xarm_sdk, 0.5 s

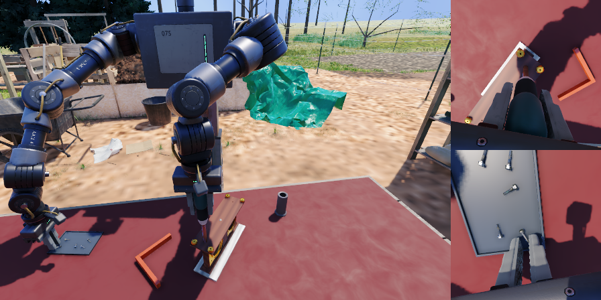R 553 -433 24, 0 0 -100, 100 9 0, 10. L 613 108 258, 0 1 -100, 2 -100 -1, 35. Base. Camera 1036 199 665, -88 -5 -48, -5 100 -2
right.set_servo_cartesian([553.1, -432.8, 24.4, -179.9, 0.0, 95.3])
right.set_gripper_position(80)
left.set_servo_cartesian([613.4, 107.7, 258.0, -179.4, 0.1, 1.4])
left.set_gripper_position(267)
base.move(0.0, 0.0, 0.0)

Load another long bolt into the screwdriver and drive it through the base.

right.set_servo_cartesian([554.1, -432.3, 24.2, -179.9, 0.0, 95.3])
left.set_servo_cartesian([612.7, 108.3, 252.5, -179.6, -0.1, 1.4])
left.set_gripper_position(190)
